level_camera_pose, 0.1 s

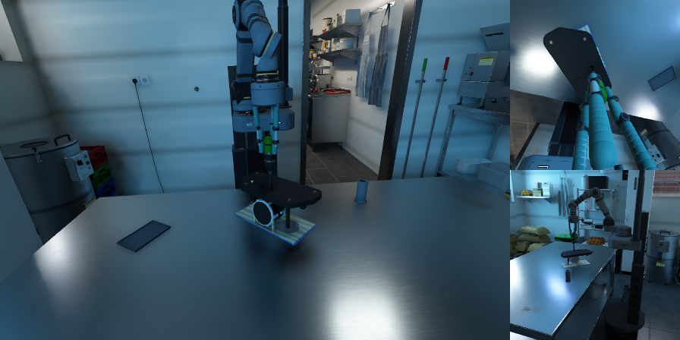R 35 228 752, 0 100 0, -43 0 -91, 35. Base. Camera 512, -2 37 93, 100 5 0
R509557438500600500457500409035 B500500500

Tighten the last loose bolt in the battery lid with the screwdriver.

R509559438499600501457500410000
